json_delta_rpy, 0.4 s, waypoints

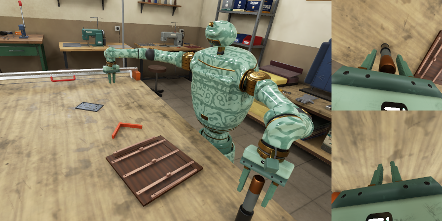R 471 -677 92, 0 0 -100, 100 6 0, 21. L 604 548 177, 21 3 -98, 16 -99 0, 56. Base. Camera 1045 679 598, -57 -69 -45, -79 61 8

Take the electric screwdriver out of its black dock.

{"right": {"position": {"x": 0.0, "y": -0.1, "z": -0.1}}, "left": {"position": {"x": -0.7, "y": -0.1, "z": -6.1}, "rotation": {"roll": 0.0, "pitch": -0.1, "yaw": 0.5}}}
